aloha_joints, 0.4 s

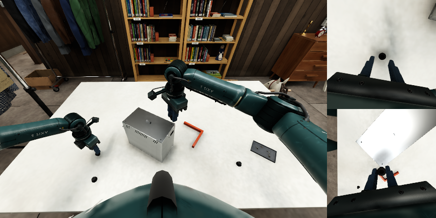R joints 73 17 -72 85 -107 100 124, 489 -43 243, 0 0 -100, 87 50 0, 23. L joints 67 58 -99 89 -103 62 6, 441 347 56, 0 1 -100, -50 -87 -1, 40. Torso joints 469. Base. Camera 112 -1 642, 73 -1 -68, -1 -100 0
[1.174, 1.008, -1.733, 1.549, -1.796, 1.074, 0.097, 0.37, 1.276, 0.293, -1.263, 1.475, -1.875, 1.752, 2.159, 0.21, 0.469, 0.000, 0.000, 0.000]

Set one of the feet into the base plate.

[1.174, 1.009, -1.733, 1.550, -1.797, 1.073, 0.098, 0.37, 1.244, 0.290, -1.286, 1.454, -1.904, 1.710, 2.144, 0.00, 0.469, 0.000, 0.000, 0.000]
